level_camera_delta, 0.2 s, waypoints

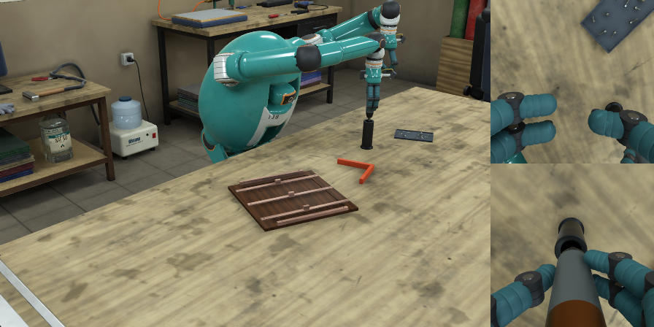R 459 643 1952, 1 100 0, -3 0 -100, 21, tips 0 -20 145, 12 17 146, -12 18 146. L 541 555 2114, 0 100 0, 38 1 -93, 23, tips 0 20 130, 12 -19 130, -12 -20 131. Base. Camera 813, 0 41 91, 100 1 0

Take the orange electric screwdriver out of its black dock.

R500420500501500501486t500516494i500490497m500488497 L499499501500500500500t500499500i500500500m500500500 B500500500
